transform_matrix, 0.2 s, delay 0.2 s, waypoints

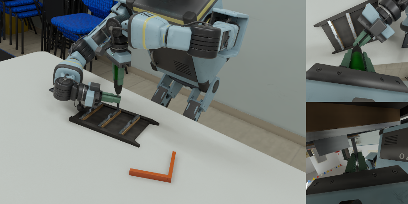R 453 28 835, -69 69 -19, -71 -71 1, 9. L 454 29 921, 0 0 -100, -33 -94 0, 31. Base. Camera 1242 784 1461, -70 -51 -50, -63 77 8
right matrix: 0.132 -0.707 -0.695 0.453 -0.142 -0.707 0.692 0.028 -0.981 0.008 -0.194 0.835; gripper: 0.009
left matrix: 0.943 -0.333 -0.005 0.454 -0.333 -0.943 0.002 0.029 -0.005 0.000 -1.000 0.921; gripper: 0.031
base: 0.000 0.000 0.000

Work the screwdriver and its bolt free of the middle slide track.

right matrix: 0.163 -0.629 -0.760 0.452 -0.127 -0.777 0.616 0.028 -0.978 -0.004 -0.207 0.835; gripper: 0.000
left matrix: 0.943 -0.333 -0.002 0.454 -0.333 -0.943 0.003 0.030 -0.003 -0.002 -1.000 0.923; gripper: 0.000
